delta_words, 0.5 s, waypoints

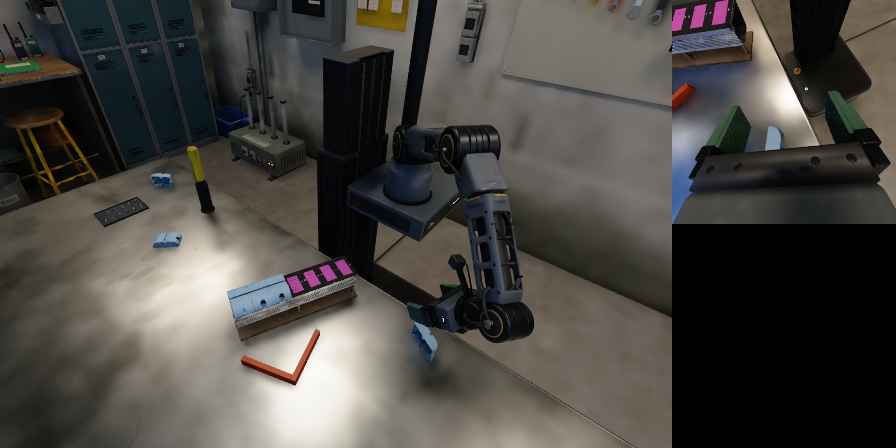R 225 615 501, -45 57 69, 84 0 54, 94. Base. Camera 1476, 1 62 79, 100 -2 0

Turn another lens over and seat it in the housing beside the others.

R right 4 down 6 near 13 ccw 34 B500500500
